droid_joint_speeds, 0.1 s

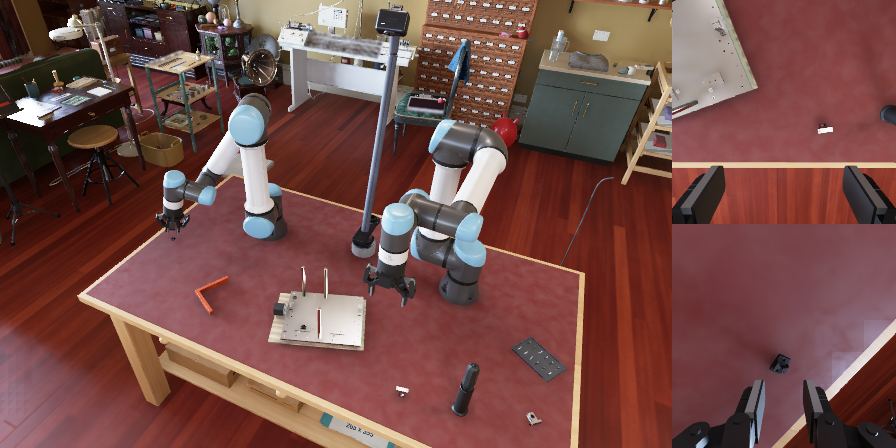R joints -70 1 144 160 96 72, 296 -751 63, 0 -28 -96, 61 -76 22, 30. L joints 4 -6 101 95 90 4, 498 260 313, 2 0 -100, 0 100 0, 85. Camera 1371 488 1252, -72 -33 -61, -42 91 2

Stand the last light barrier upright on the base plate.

[-0.14, 0.06, -0.39, -0.87, -0.21, 1.05, 0.65, 0.00, 0.00, 0.00, 0.00, 0.00, 0.00, 0.00]
